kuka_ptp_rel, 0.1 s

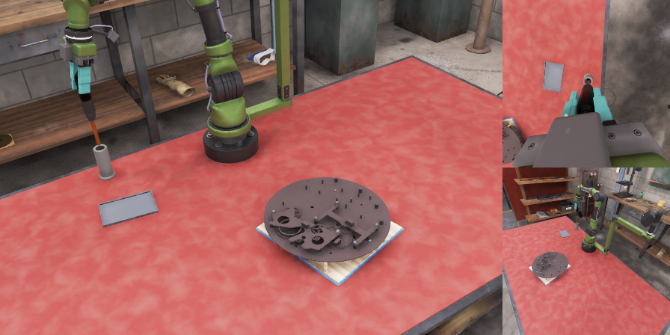R joints 6 -12 -88 97 -33 84 -40, -81 -379 297, 4 -22 -97, -98 -20 0, 28. Camera 1238 -579 917, -72 37 -59, 50 87 -6

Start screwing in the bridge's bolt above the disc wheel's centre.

PTP_REL {A1 3.53, A2 0.47, A3 3.75, A4 0.10, A5 0.24, A6 0.72, A7 -0.12}
GRIP(0.0)
